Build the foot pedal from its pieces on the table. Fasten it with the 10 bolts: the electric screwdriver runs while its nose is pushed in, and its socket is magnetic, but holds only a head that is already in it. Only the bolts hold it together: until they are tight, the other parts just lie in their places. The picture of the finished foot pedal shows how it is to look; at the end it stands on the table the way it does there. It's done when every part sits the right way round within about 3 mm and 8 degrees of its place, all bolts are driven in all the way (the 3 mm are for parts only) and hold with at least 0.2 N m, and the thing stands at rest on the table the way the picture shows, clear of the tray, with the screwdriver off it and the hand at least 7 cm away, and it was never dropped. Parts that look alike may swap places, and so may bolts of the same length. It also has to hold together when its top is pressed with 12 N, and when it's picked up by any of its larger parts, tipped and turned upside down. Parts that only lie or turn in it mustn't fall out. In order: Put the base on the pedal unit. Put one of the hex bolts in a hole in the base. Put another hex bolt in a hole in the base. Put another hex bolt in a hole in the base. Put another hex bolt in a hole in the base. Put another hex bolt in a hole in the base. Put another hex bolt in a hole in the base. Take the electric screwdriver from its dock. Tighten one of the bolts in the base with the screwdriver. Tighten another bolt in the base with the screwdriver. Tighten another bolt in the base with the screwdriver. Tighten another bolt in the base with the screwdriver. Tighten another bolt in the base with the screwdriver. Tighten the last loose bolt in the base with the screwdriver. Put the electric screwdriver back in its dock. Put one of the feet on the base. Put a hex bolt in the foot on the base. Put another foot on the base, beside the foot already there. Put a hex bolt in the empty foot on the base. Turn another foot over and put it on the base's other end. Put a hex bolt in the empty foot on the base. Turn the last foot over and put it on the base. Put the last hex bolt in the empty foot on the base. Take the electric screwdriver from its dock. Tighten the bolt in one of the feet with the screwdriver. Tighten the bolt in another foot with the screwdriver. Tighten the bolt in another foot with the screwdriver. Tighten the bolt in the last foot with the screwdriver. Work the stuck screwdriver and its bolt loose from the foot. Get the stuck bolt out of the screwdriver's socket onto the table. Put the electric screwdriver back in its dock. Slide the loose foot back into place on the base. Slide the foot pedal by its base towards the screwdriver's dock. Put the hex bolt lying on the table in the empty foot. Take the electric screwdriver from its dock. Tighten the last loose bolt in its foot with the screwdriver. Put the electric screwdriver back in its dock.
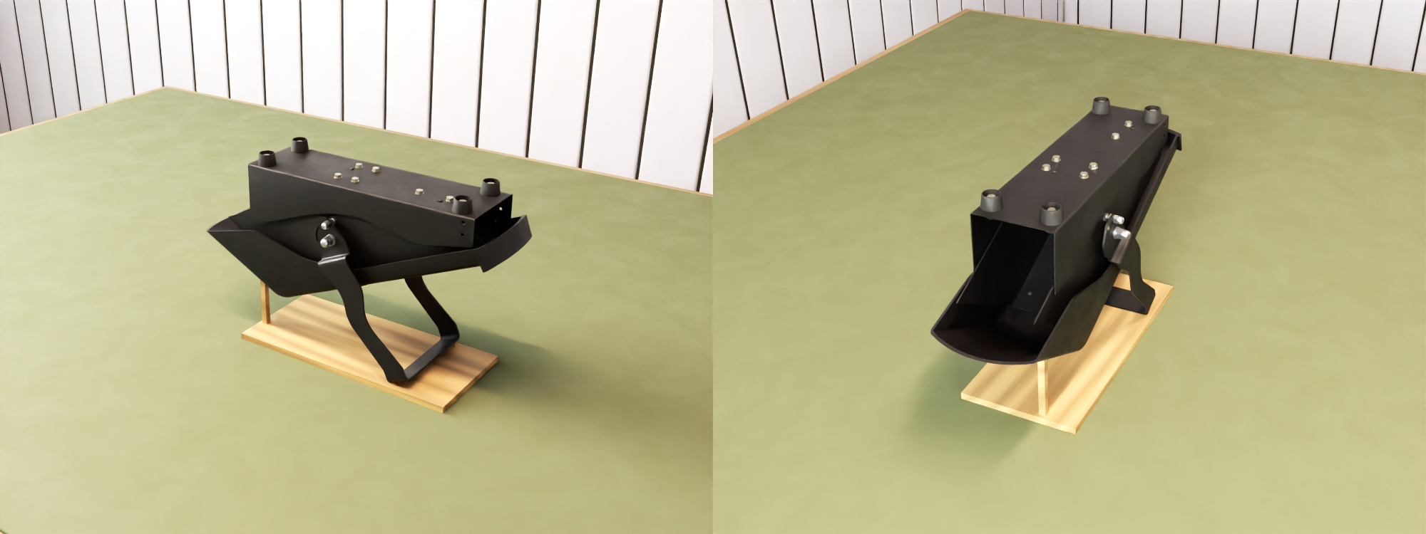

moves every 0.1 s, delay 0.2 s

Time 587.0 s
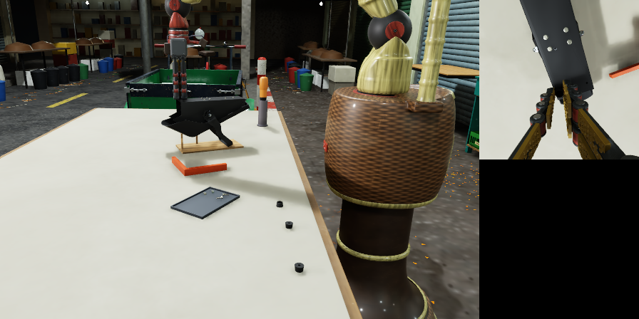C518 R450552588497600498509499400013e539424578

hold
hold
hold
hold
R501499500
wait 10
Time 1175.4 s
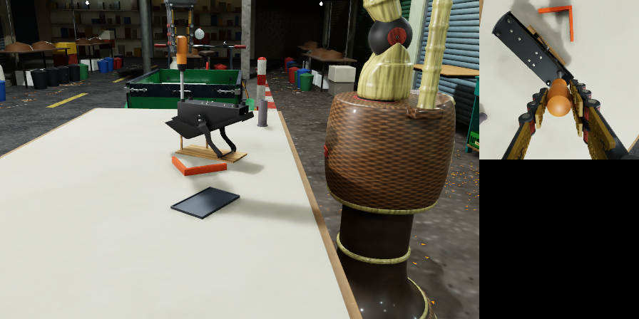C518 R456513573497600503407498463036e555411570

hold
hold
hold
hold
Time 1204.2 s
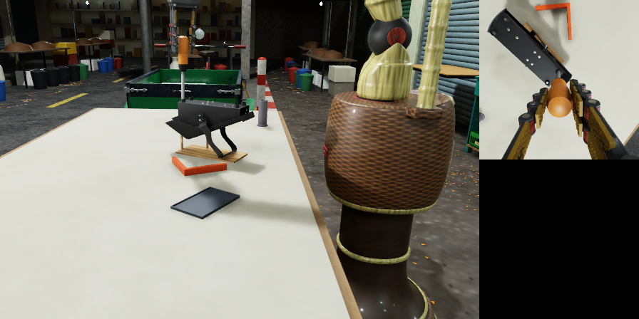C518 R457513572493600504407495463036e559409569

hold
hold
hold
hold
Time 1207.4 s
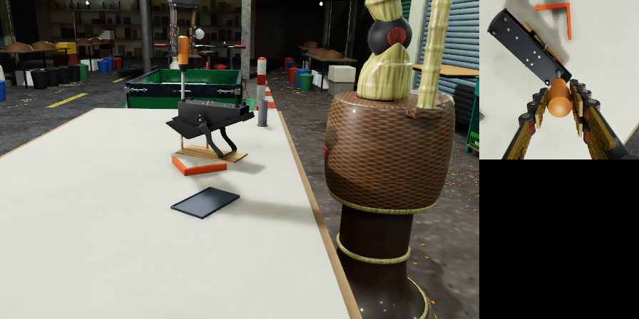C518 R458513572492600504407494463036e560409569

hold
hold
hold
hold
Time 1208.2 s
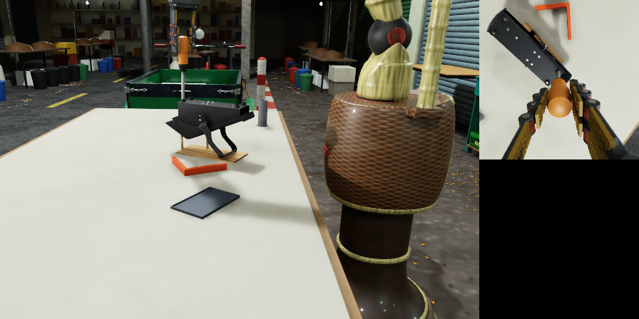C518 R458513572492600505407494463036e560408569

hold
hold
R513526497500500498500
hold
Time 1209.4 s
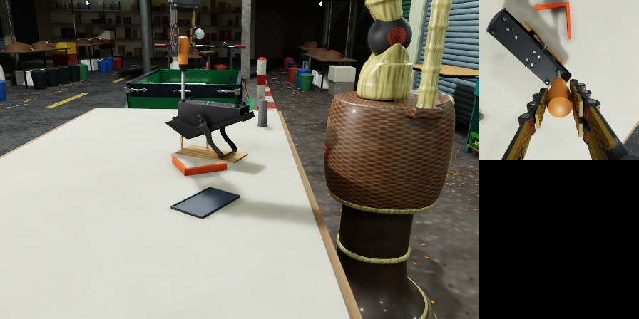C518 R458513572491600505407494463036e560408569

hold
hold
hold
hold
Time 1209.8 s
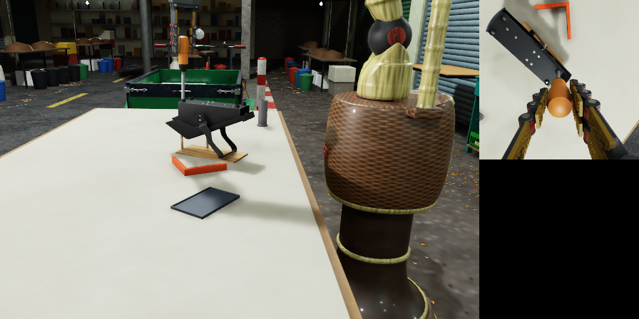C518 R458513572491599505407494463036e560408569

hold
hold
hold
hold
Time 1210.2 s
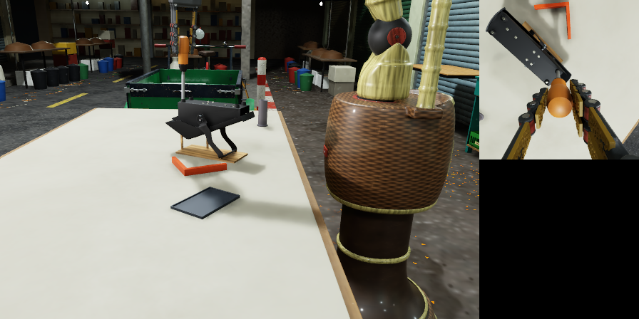C518 R458513572491599505407494463036e560408569

hold
hold
hold
hold
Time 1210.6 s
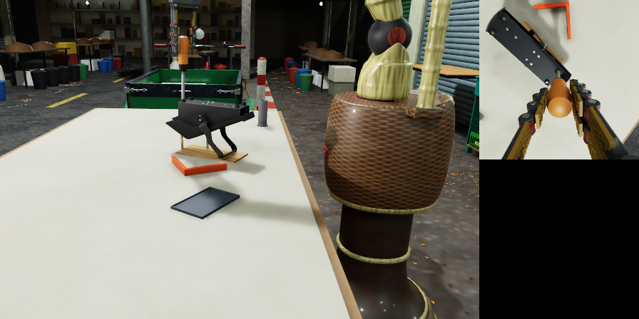C518 R458513572491599505407493463036e560408569

hold
hold
hold
hold
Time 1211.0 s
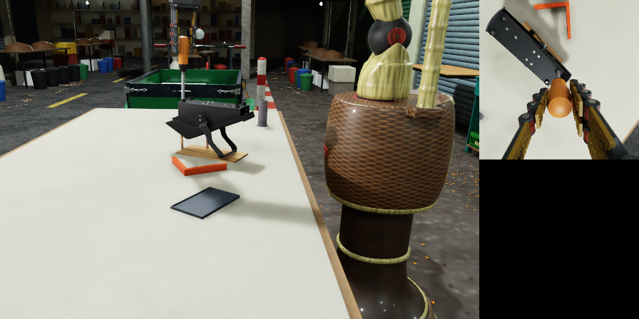C518 R458513572491599505407493463036e560408569

hold
hold
hold
hold
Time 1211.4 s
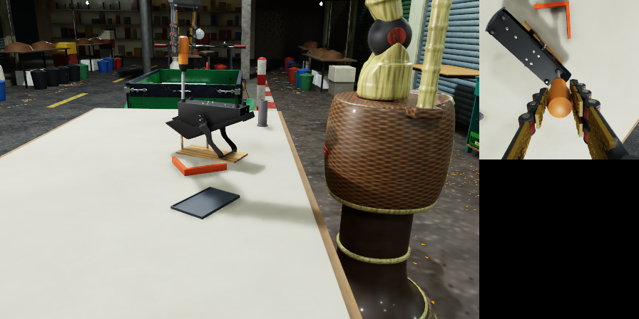C518 R458513572491599505407493463036e560408569

hold
hold
R514527497
hold
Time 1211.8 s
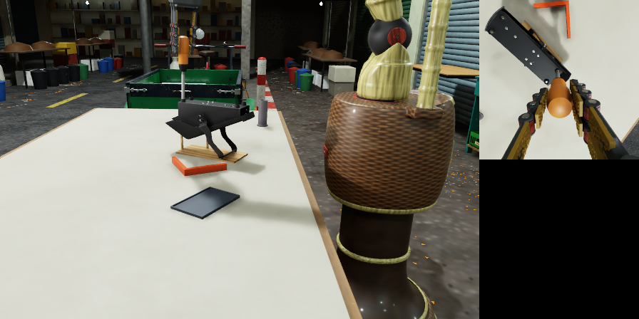C518 R458514572490599506407493463036e561408568

hold
hold
hold
hold
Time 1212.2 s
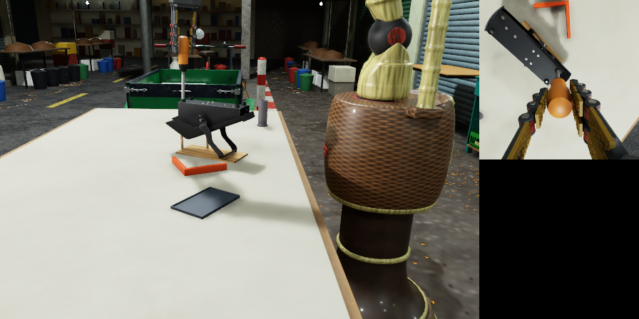C518 R458514572490599506407493463036e561408569

hold
hold
hold
hold
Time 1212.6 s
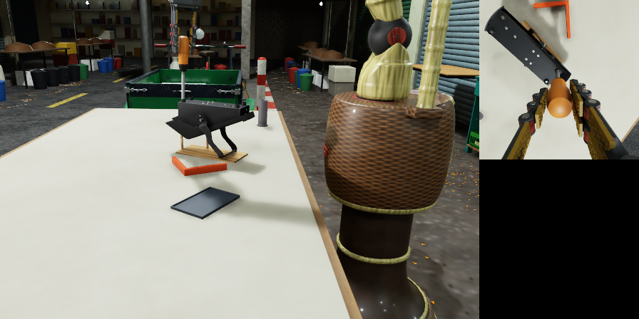C518 R458514572490599506407493463036e561408569

hold
hold
hold
hold
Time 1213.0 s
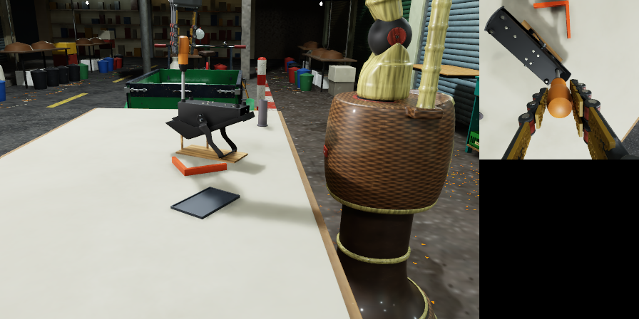C518 R458514572490599506407493463036e561408568

hold
hold
hold
hold
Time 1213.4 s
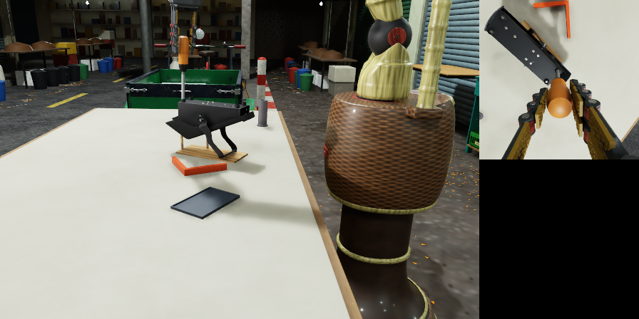C518 R458514572490599506407493463036e561408568

hold
hold
hold
hold
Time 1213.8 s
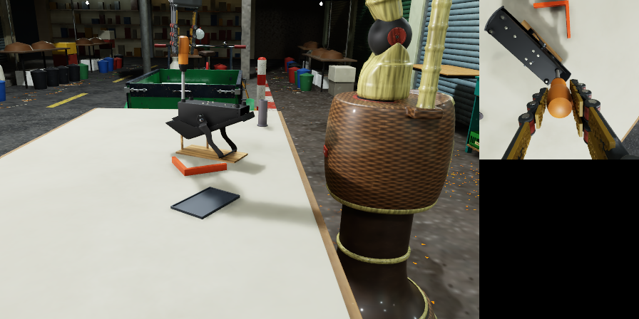C518 R458514572490599506407493463036e561408568

hold
hold
hold
hold
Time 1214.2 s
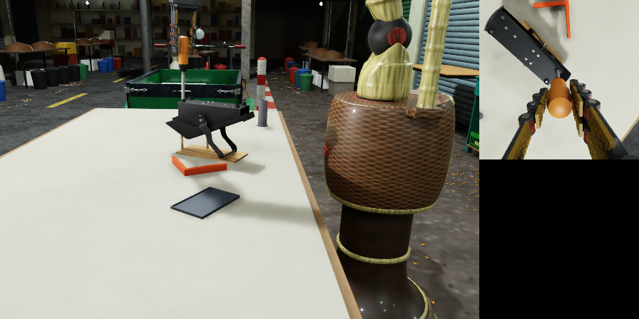C518 R458514572490599506407493463036e561408568

hold
hold
hold
hold
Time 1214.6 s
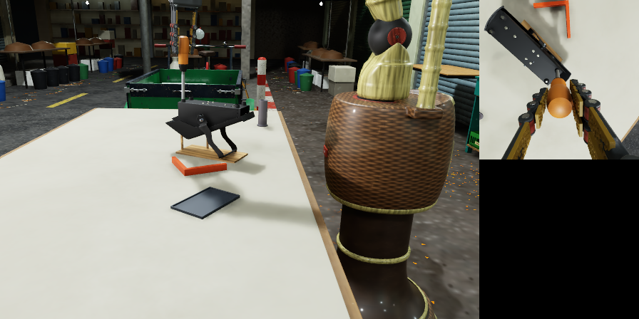C518 R458514572490599506407493463036e561408568

hold
hold
hold
hold
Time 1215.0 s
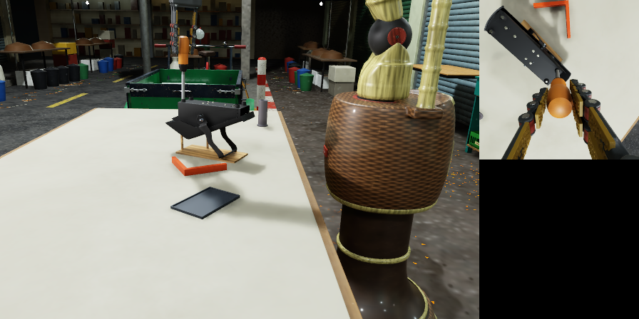C518 R458514572490599506407493463036e561408568

hold
hold
hold
hold
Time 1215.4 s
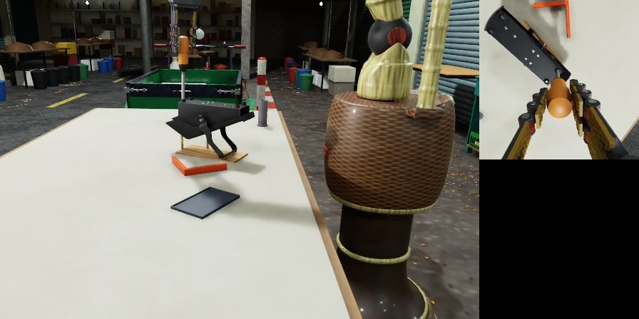C518 R458514572490599506407493463036e561408568

hold
hold
hold
hold
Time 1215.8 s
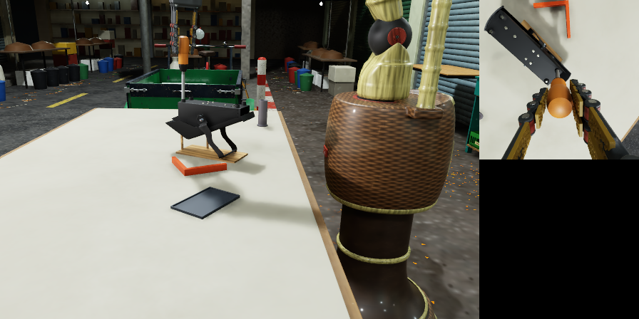C518 R458514572490599506407493463036e561408568

hold
hold
hold
hold
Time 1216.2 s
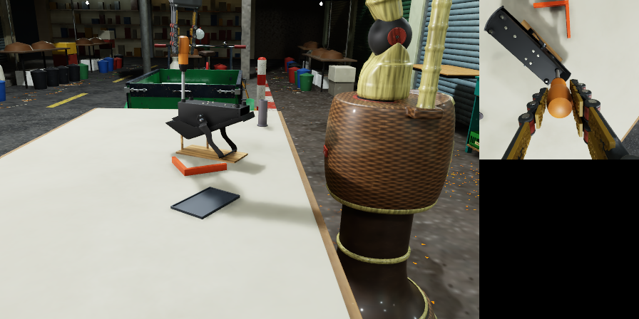C518 R458514572490599506407493463036e561408568

hold
hold
hold
hold
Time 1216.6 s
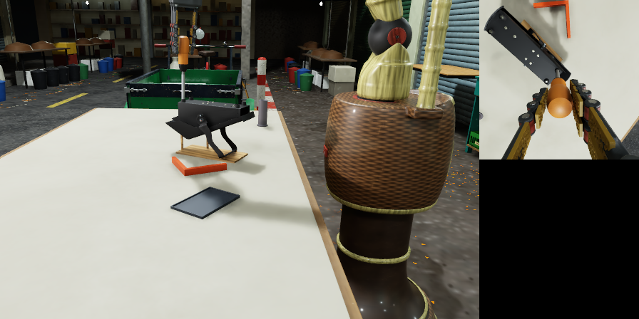C518 R458514572490599506407493463036e561408568

hold
hold
hold
hold
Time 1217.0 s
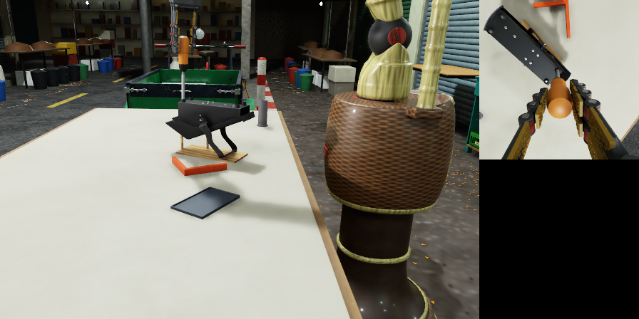C518 R458514572490599506407493463036e561408568

hold
hold
hold
hold
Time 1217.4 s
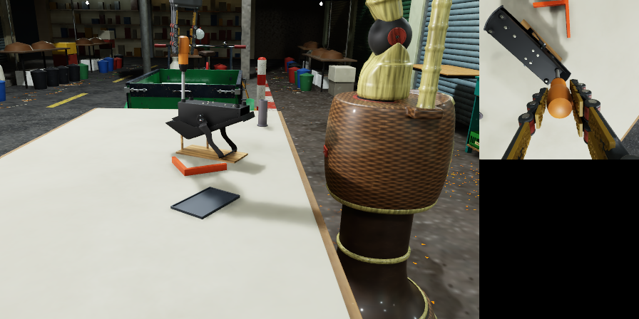C518 R458514572490599506407493463036e561408568

hold
hold
hold
hold
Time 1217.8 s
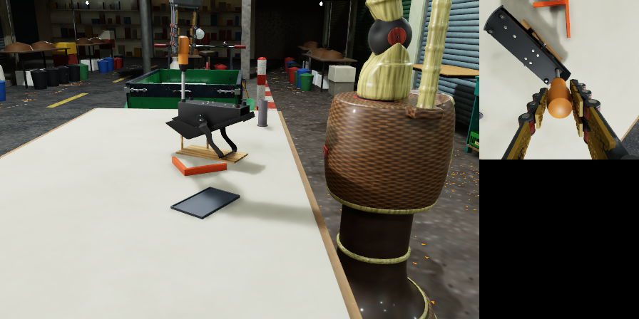C518 R458514572490599507407493463036e561408568

hold
hold
hold
hold
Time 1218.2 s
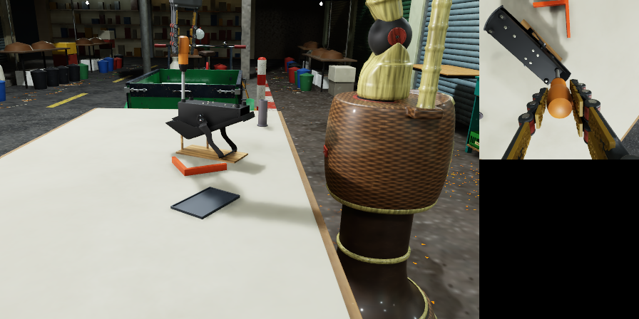C518 R458514572490599507407493463036e561408568

hold
hold
hold
hold
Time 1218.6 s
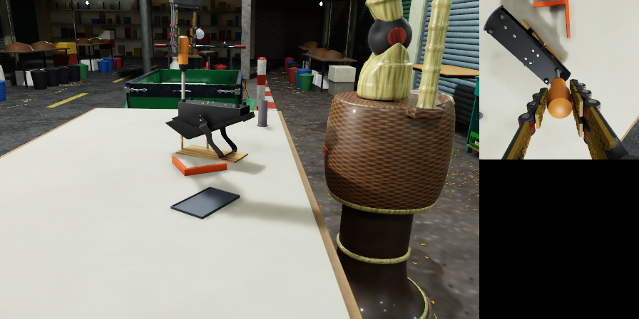C518 R458514572490599507407493463036e561408568

hold
hold
hold
hold
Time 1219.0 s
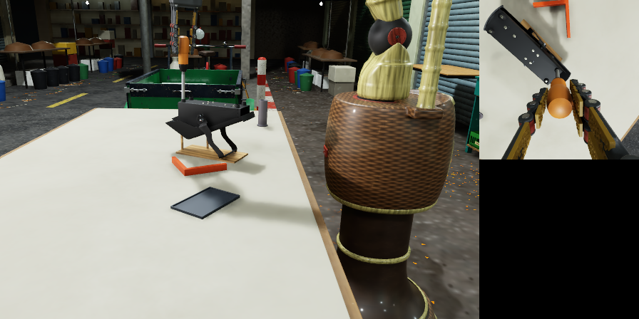C518 R458514572490599507407493463036e561408568

hold
hold
hold
hold
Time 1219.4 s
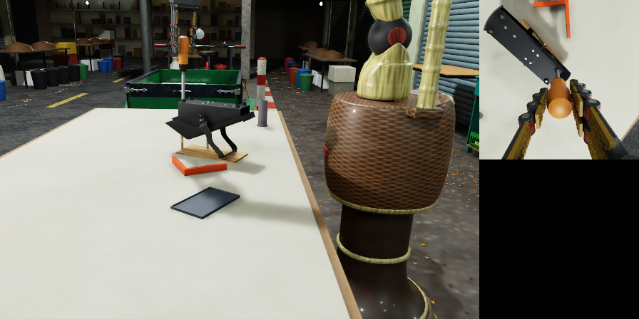C518 R458514572490599506407493463036e561408568

hold
hold
hold
hold
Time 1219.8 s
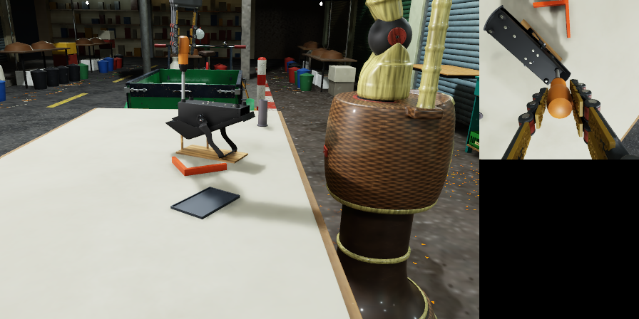C518 R458514572490599506407493463036e561408568

hold
hold
hold
hold
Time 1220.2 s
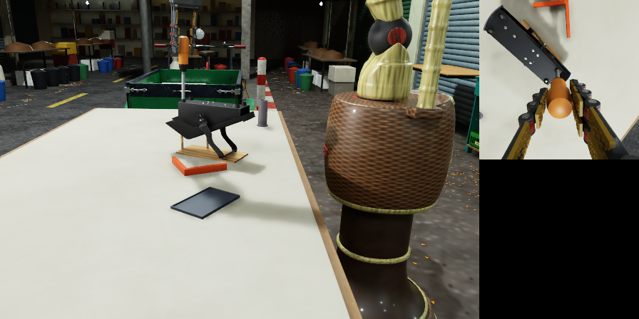C518 R458514572490599506407493463036e561408568

hold
hold
hold
hold
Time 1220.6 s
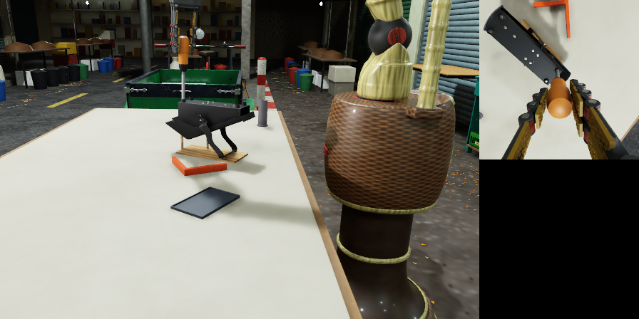C518 R458514572490599506407493463036e561408568

hold
hold
hold
hold
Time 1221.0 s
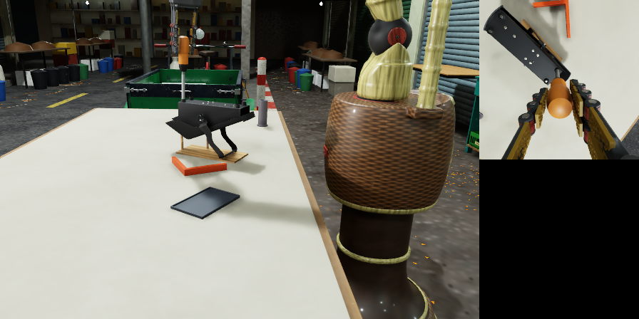C518 R458514572490599507407493463036e561408568

hold
hold
hold
hold
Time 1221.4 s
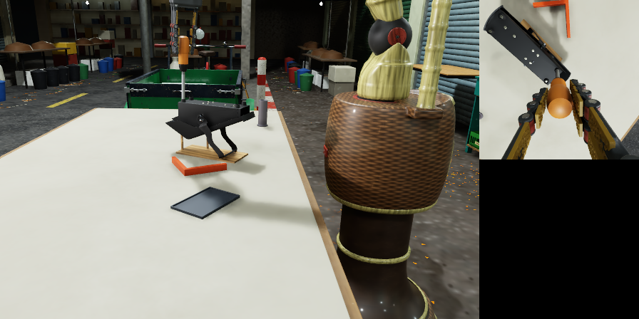C518 R458514572490599506407493463036e561408568

hold
hold
hold
hold
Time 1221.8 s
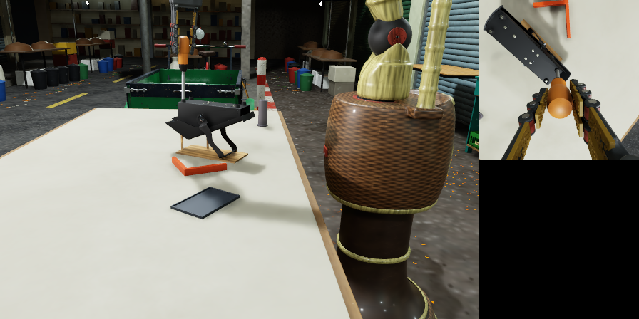C518 R458514572490599506407493463036e561408568

hold
hold
hold
hold
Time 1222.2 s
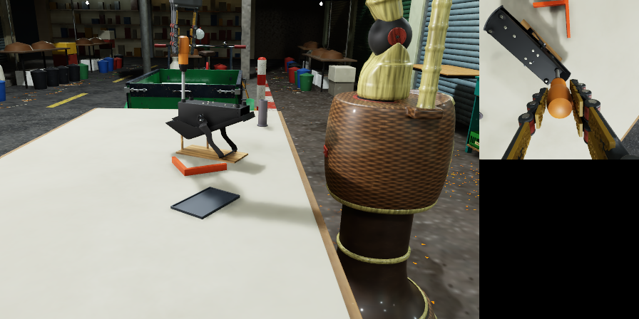C518 R458514572490599506407493463036e561408568

hold
hold
hold
hold
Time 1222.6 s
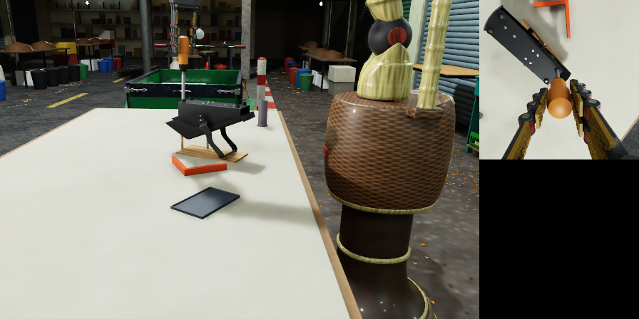C518 R458514572490599506407493463036e561408568

hold
hold
hold
hold
